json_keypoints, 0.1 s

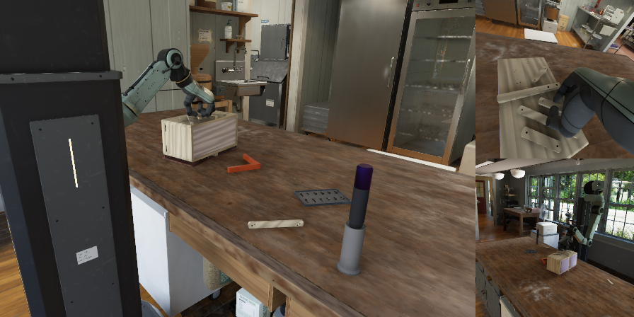R 139 -552 170, 31 -9 -95, -48 -87 -8, 3, tips 23 39 128, 24 69 131, 8 53 80, -13 50 71. Base. Camera -886 163 425, 70 -63 -32, -66 -75 2
{"arm": {"points": [101.9, -541.5, 284.2, 144.3, -541.8, 171.3, 133.4, -561.6, 169.6], "thumb": [22.7, 39.0, 128.4], "index": [24.3, 68.6, 131.2], "middle": [8.1, 52.9, 79.6], "ring": [-13.3, 50.5, 70.7]}, "base": [0.0, 0.0, 0.000]}

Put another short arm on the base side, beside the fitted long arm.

{"arm": {"points": [101.9, -541.6, 280.0, 143.6, -543.1, 167.1, 134.0, -560.6, 165.5], "thumb": [23.1, 42.0, 126.6], "index": [24.7, 65.4, 129.0], "middle": [8.1, 52.9, 79.8], "ring": [-13.3, 50.4, 70.3]}, "base": [-0.1, 0.0, 0.000]}
